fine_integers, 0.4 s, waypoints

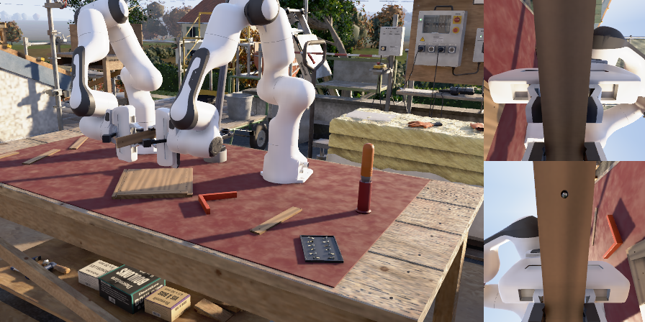R 440 1 951, 0 100 0, 0 0 -100, 33. L 406 24 951, -1 -100 0, 0 0 100, 33. Camera 1625 1195 1341, -80 -52 -28, -55 84 1
43997,54,95062,-15728,32,-23,3336,40649,2421,95068,15725,-90,-118,3336

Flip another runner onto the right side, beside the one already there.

43976,54,95088,-15727,31,-22,5036,40612,2366,95130,15779,6,10,0
